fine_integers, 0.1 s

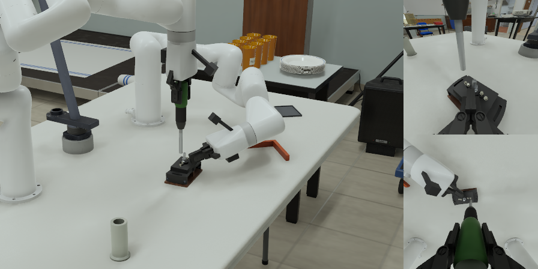R 408 -37 271, 0 0 -100, 0 -100 0, 37. L 436 16 66, -63 -72 -29, -75 66 -1, 0. Camera 1199 -1410 786, -43 82 -37, 88 47 2
40817,-3700,27143,-31400,7,43,3675,43571,1554,6561,7796,-17458,5941,0

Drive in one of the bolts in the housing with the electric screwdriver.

40724,-3663,26743,-31392,-5,34,0,43217,1681,5581,7861,-17569,5727,0
